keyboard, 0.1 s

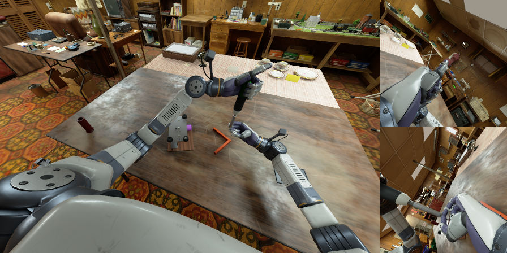R 175 465 385, -97 -21 -9, -11 7 99, 0, tips 17 41 106, 19 55 107, 6 45 63, -10 43 56, -22 42 51. L 235 238 339, 76 6 -65, -65 5 -76, 0, tips 65 -95 79, 22 -35 62, 5 -31 63, -11 -30 63, -28 -40 73. Base. Head 22 49. Camera 653, 0 76 65, 100 0 0

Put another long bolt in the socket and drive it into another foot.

R> q4 L> a2 s2 e2
